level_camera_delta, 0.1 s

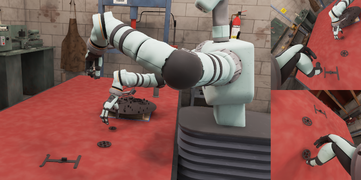R -89 448 1165, 14 98 12, -70 18 -69, 51, tips 13 9 105, 20 73 106, 5 71 105. L -133 189 861, 0 100 0, 57 0 -82, 7, tips 14 -25 90, 15 -53 91, 5 -37 62. Base. Camera 501, 1 25 97, 100 -5 0

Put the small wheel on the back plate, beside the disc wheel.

R502509502487491513492t500509500i500496500m500498500 L500500500500500500499t500500500i500500500m500500500 B500500500
